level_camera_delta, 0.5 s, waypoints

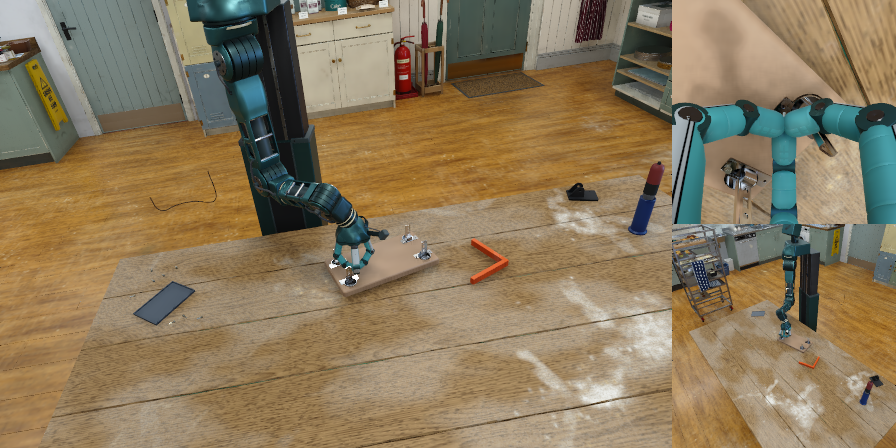R -35 824 968, -1 98 -21, -82 -13 -55, 0, tips 0 -8 136, 7 4 137, -7 4 136. Base. Camera 870, -6 56 82, 99 11 0

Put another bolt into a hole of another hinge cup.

R503506498500501500499t500501499i498499499m502499499 B500500500
